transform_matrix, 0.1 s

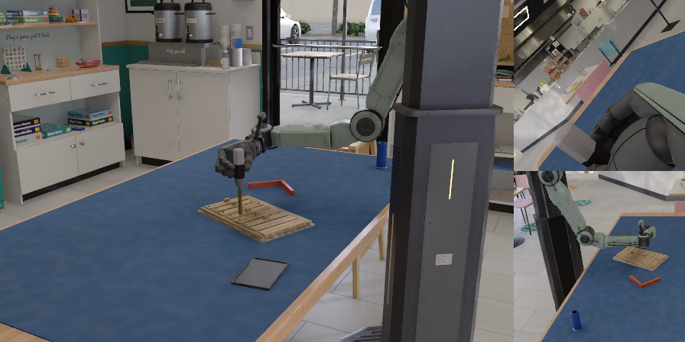R 36 543 182, -98 -9 -19, -7 99 -10, 23, tips 17 35 148, 29 76 150, 10 78 149, -14 52 67. Base. Camera -1552 682 637, 95 -12 -28, -12 -99 -1
matrix: -0.194 -0.075 -0.978 0.036 0.080 0.993 -0.091 0.543 0.978 -0.096 -0.187 0.182; gripper: 0.023; thumb: 0.017 0.035 0.148; index: 0.029 0.076 0.150; middle: 0.010 0.078 0.149; ring: -0.014 0.052 0.067
base: 0.000 0.000 0.000

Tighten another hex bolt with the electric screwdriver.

matrix: -0.194 -0.075 -0.978 0.034 0.079 0.993 -0.092 0.548 0.978 -0.095 -0.187 0.176; gripper: 0.008; thumb: 0.025 0.075 0.131; index: 0.028 0.056 0.143; middle: 0.007 0.059 0.142
